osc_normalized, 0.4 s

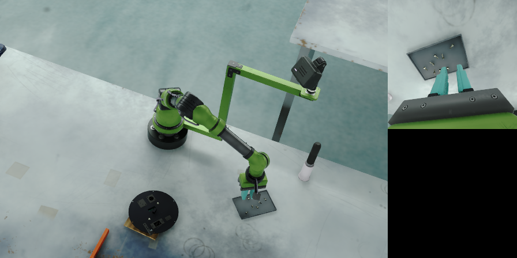R 185 412 815, -3 -3 -100, 54 -84 1, 23. Camera 1297 494 2383, -64 -19 -75, -37 92 9

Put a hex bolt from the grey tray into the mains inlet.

[-0.039, 0.056, -0.129, 0.004, 0.008, 0.128, 0.61]
